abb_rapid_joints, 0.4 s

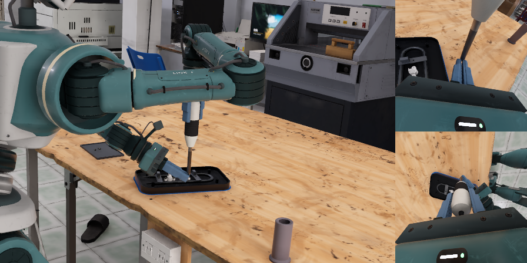R joints 96 36 -82 107 -82 100 -24, 423 -121 235, 1 1 -100, -99 -11 -1, 37. L joints 54 23 -94 112 -4 -45 -112, 417 -109 62, 58 -69 -44, -77 -64 0, 2. Torso joints 344. Base. Camera -485 -1133 592, 65 71 -28, 75 -66 6
T_ROB_R: MoveAbsJ [95.7,36.3,-81.5,107.1,-82.5,99.7,-24.5], vmax, fine, tool0;
T_ROB_R: g_MoveTo 37.0;
T_ROB_L: MoveAbsJ [53.8,23.2,-93.8,111.6,-3.8,-44.6,-112.4], vmax, fine, tool0;
T_ROB_L: g_MoveTo 1.9;
Set_torso [344.5];
Set_base [0.0,0.0,0.0];

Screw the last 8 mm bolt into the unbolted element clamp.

T_ROB_R: MoveAbsJ [95.3,36.7,-81.1,106.9,-82.5,100.0,-31.5], vmax, fine, tool0;
T_ROB_R: g_MoveTo 0.1;
T_ROB_L: MoveAbsJ [53.7,23.2,-93.8,111.6,-4.0,-44.6,-112.4], vmax, fine, tool0;
T_ROB_L: g_MoveTo 2.6;
Set_base [0.0,-0.2,0.0];
